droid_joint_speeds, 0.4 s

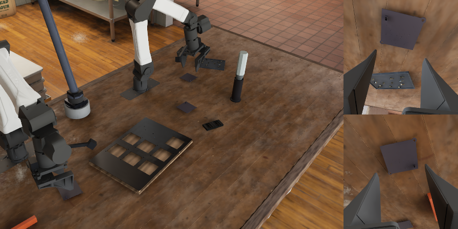R joints -2 -6 126 58 93 103, 317 -276 53, 4 -6 -100, 96 -26 6, 75. L joints -72 -6 126 45 92 21, 150 541 49, 5 25 -97, -100 -4 -6, 75. Camera 1034 -653 883, -51 62 -60, 75 66 4

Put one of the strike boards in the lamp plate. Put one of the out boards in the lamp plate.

[-0.06, 0.14, 0.05, -0.12, -0.10, -0.04, 0.00, 0.15, 0.04, 0.10, -0.02, 0.08, 0.13, 0.00]
